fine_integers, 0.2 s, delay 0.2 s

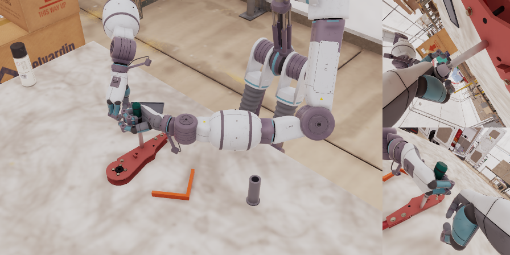R 617 -229 883, 0 0 -100, 91 42 0, 5, tips 24 40 133, 27 76 135, 9 55 93. L 697 -146 944, 88 -48 3, 48 88 -6, 0, tips 47 -77 128, 30 -52 80, 8 -50 80. Base. Camera 1337 900 1970, -52 -54 -66, -70 71 -3
61713,-22932,88323,-16956,-26432,4,489,2413,4019,13325,2662,7629,13544,891,5468,9320,69684,-14623,94423,3374,15194,-4429,0,4738,-7723,12806,3003,-5158,7981,781,-5003,7999,0,0,0

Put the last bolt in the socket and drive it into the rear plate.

61762,-22946,88296,-16954,-26429,5,511,2386,4007,13348,2653,7617,13576,891,5469,9332,69663,-14729,94622,3360,15071,-4435,0,4600,-7988,12621,3150,-5876,7294,793,-5082,7892,0,-12,0
